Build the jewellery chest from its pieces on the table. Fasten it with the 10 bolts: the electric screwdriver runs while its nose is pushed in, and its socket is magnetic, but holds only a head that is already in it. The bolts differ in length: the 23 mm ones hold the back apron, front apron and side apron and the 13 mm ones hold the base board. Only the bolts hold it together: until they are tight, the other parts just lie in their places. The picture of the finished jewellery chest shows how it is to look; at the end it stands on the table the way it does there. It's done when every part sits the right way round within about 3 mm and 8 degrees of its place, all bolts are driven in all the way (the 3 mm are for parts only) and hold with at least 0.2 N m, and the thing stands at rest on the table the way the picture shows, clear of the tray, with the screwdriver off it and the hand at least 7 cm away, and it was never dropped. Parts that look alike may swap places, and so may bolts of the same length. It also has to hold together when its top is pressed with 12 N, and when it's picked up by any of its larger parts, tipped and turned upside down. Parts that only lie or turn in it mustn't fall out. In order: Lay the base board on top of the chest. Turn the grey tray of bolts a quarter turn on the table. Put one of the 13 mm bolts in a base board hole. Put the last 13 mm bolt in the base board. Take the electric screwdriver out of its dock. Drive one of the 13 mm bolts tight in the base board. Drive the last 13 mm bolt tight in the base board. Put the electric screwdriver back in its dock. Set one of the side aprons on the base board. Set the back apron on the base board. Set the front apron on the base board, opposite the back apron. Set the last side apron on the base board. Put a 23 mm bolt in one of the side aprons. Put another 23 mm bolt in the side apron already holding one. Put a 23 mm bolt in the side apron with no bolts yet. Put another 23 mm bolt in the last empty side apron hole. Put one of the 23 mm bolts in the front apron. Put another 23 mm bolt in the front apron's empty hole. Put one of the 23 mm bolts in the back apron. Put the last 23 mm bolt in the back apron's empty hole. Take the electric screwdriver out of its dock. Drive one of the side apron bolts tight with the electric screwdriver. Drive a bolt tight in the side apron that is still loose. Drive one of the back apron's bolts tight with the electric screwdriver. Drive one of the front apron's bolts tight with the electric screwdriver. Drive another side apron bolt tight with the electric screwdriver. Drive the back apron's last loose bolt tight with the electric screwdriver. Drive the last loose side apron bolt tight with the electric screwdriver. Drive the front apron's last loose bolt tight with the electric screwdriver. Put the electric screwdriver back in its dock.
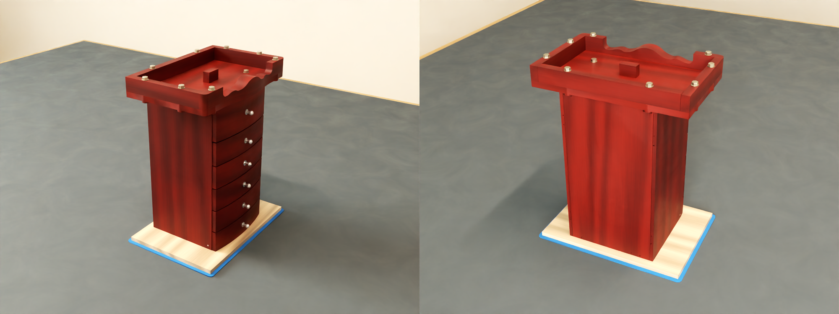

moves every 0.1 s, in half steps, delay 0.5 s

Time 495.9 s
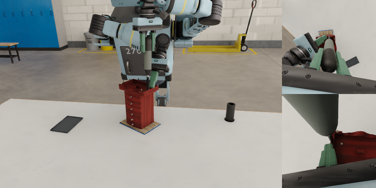C523 R506590484473576440409500541000e448529534 L503550483497600497412496452031e572521511

hold
hold
hold
hold
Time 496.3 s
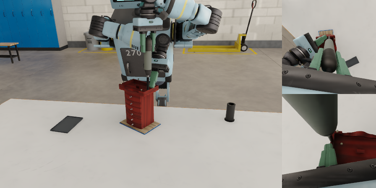C523 R506590484473576441409500541000e448530534 L503550483497600497412496452032e572525510

hold
hold
R499496501
R497482503
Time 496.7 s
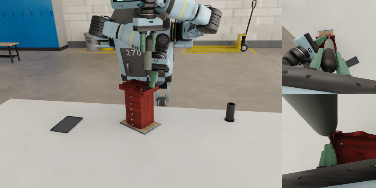C523 R506590484473576441409500541000e448530534 L503550483497600498412496452032e572525510

R499474504504494498500
R499478507507482498500
R495486514511470499500 L500500497e501492501
R493494523514460499500e441490500 L497484497e499474507
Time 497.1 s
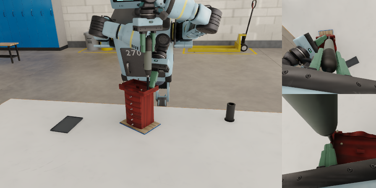C523 R506590484473576441409500541000e448530534 L503550483497600498412496452032e572525510

R492500527513452498500 L499474504e502462513
R487506532511450497500 L504470514e508462515
R490496532507448495500 L509466538e522454520
R492502536506448497500 L513484560e537456525
